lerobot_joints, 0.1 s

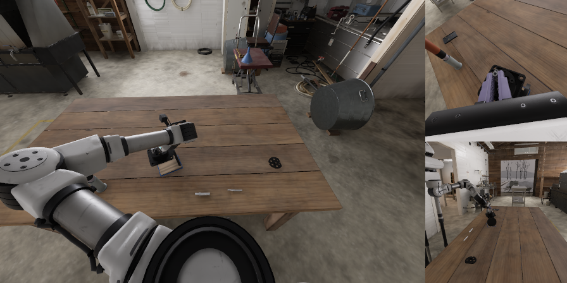R joints -68 100 107 123 136 96 63, 715 222 963, 37 69 -62, 86 -51 -6, 9. Torso joints 690. Base. Camera 248 -4 1480, 67 -3 -75, -5 -100 0
{"j1.pos": -68.3, "j2.pos": 100.5, "j3.pos": 107.3, "j4.pos": 123.3, "j5.pos": 136.2, "j6.pos": 96.1, "j7.pos": 63.2, "grip.pos": 8, "t1.pos": 689.9, "forward.pos": 0.0, "left.pos": 0.0, "turn_left.pos": 0.0}

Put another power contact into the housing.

{"j1.pos": -70.3, "j2.pos": 99.8, "j3.pos": 107.4, "j4.pos": 124.9, "j5.pos": 138.2, "j6.pos": 94.5, "j7.pos": 61.2, "grip.pos": 0, "t1.pos": 689.9, "forward.pos": -0.1, "left.pos": 0.2, "turn_left.pos": 0.0}
